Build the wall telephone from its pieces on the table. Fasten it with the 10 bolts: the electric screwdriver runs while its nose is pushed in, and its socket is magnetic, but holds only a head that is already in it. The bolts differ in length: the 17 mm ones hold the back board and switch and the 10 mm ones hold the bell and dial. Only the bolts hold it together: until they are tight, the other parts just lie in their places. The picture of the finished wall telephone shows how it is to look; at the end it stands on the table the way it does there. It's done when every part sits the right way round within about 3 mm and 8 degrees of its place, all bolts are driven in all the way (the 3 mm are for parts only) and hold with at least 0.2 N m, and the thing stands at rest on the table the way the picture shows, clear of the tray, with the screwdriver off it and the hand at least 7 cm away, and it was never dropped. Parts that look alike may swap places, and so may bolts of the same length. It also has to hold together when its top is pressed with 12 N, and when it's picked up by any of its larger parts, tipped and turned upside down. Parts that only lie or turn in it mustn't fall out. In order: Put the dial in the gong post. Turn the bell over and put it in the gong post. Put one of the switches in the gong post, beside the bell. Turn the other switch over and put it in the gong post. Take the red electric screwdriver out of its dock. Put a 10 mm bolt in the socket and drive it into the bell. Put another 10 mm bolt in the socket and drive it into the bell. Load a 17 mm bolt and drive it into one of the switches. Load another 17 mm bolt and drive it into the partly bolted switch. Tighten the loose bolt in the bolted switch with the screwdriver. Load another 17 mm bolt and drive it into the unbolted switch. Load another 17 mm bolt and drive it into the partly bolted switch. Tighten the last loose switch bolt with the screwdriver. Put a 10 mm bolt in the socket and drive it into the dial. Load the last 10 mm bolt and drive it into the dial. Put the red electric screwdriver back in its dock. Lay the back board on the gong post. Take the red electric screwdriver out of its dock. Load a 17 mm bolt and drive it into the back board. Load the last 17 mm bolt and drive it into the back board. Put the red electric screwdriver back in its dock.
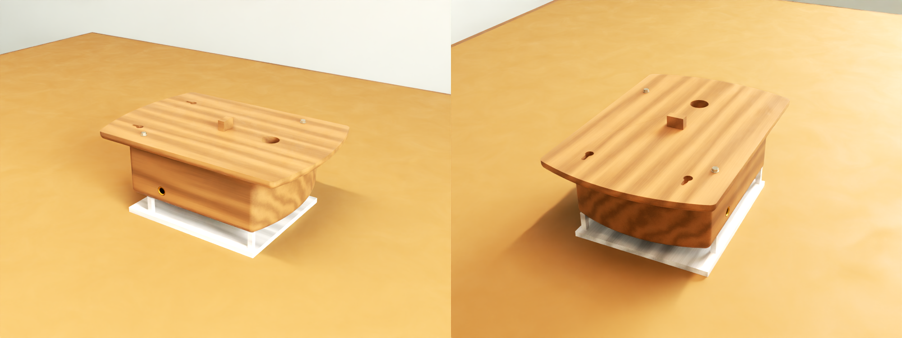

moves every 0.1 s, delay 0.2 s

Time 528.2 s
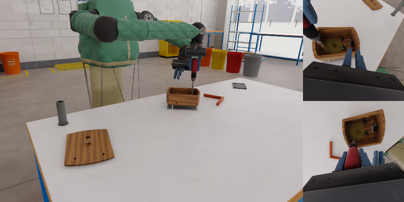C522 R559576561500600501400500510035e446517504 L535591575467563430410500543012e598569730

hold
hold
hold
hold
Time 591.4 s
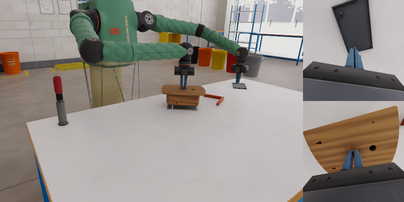C522 R545601553499600500599501490008e430541500 L662618650501600502573501432002e600527756

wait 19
R498499500
R499497500
R499496500
R499494500
R498494501
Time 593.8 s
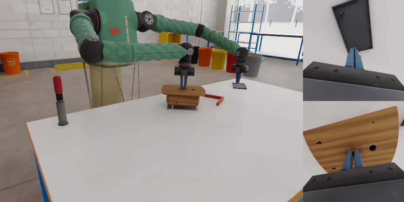C522 R545601553499600500600501490008e430541500 L662618650501600502573501432002e600527756

hold
hold
R499498500
hold
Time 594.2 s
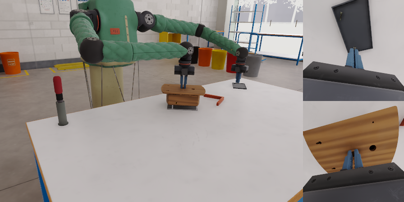C522 R545600553499600500600501490008e430540500 L662618650501600502573501432002e600527756

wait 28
R499499500
R499500500500500499500
R498501500
R498501500
R498501500
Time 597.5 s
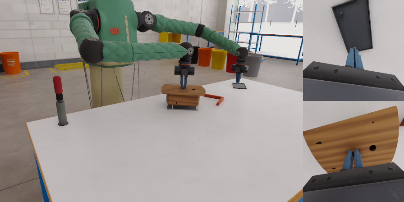C522 R545601553500600500600500490008e430540500 L662618650501600502573501432002e600527756

R498501500
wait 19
R498499500
R498497500
R498495500
R498494500
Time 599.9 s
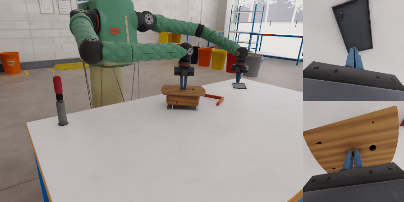C522 R545601553500600500600500490008e429541500 L662618650501600502573501432002e600527756

R499494500
hold
hold
hold
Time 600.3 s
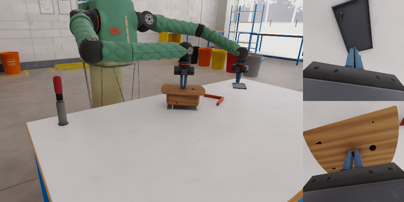C522 R545600553500600500600500490008e429540500 L662618650501600502573501432002e600527756

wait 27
R498498501
R498499502
R499501502
R499501501
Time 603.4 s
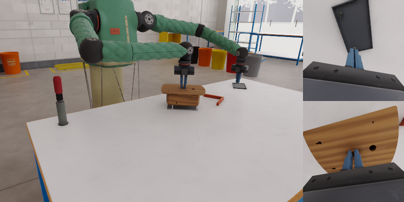C522 R545600553500600500600500490008e429540500 L662618650501600502573501432002e600527756

R499501501
R499501501
R499501501
hold
hold
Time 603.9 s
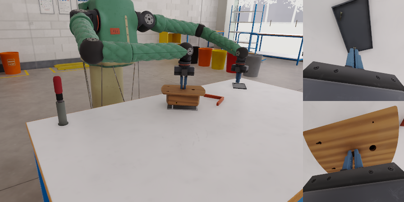C522 R545601553500600499600500490008e430541500 L662618650501600502573501432002e600527756

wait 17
R499499501
R499497501
R499495501
R498494501
hold
hold
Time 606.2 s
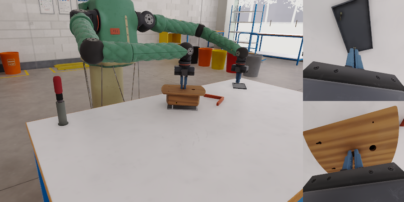C522 R545601554500600500600500490008e430541500 L662618650501600502573501432002e600527756

hold
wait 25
R499498499
R499499499
R499501499
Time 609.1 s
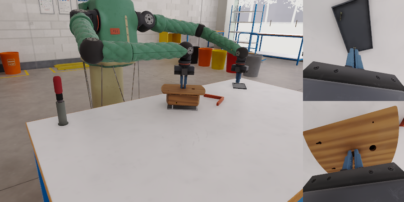C522 R545600554500600500600500490008e430541500 L662618650501600502573501432002e600527756

R499502499
R499501500
R499501500
R499500500499500500500
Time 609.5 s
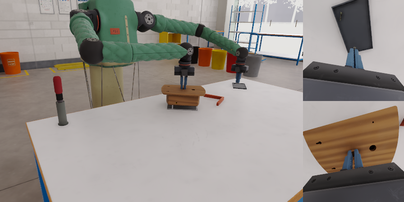C522 R545601553500600500600500490008e429541500 L662618650501600502573501432002e600527756

hold
hold
hold
hold
hold
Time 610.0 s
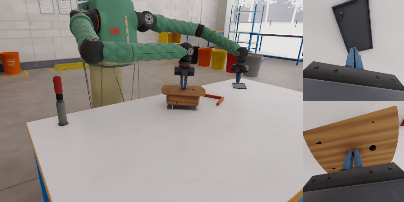C522 R545601553499600499600501490008e430541500 L662618650501600502573501432002e600527756

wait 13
R499499500
R499497500
R499496500
R499494500
hold
hold
hold
hold
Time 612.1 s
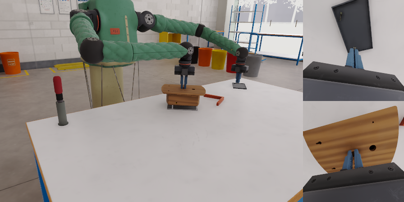C522 R545600553500600499600500490008e430540500 L662618650501600502573501432002e600527756

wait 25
R498498501
R498499502
R499501502500500499500
R499502501
R499501500
hold
